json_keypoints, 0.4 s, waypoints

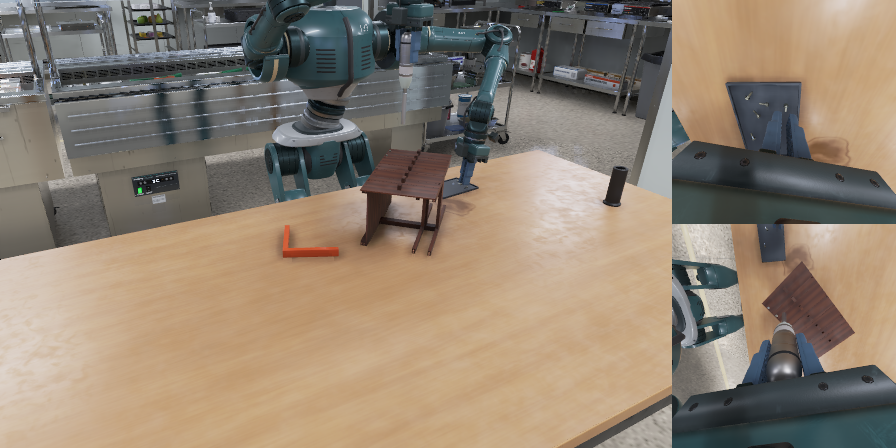R 380 36 416, 0 1 -100, 97 25 0, 34. L 352 294 31, -2 -14 -99, 99 -14 0, 9. Base. Camera 1476 -726 621, -79 41 -45, 46 89 0
{"right": {"points": [380.4, 34.7, 536.1, 353.9, 29.0, 416.1, 406.4, 42.5, 416.1]}, "left": {"points": [353.9, 310.3, 150.2, 366.2, 291.8, 31.3, 337.3, 296.0, 31.3]}, "base": [0.0, 0.0, 0.000]}

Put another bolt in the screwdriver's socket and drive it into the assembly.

{"right": {"points": [380.2, 34.7, 536.8, 370.3, 33.2, 416.8, 389.6, 38.1, 416.8]}, "left": {"points": [355.0, 309.1, 143.6, 367.5, 290.7, 24.8, 338.2, 294.9, 24.7]}, "base": [-0.1, 0.2, 0.000]}
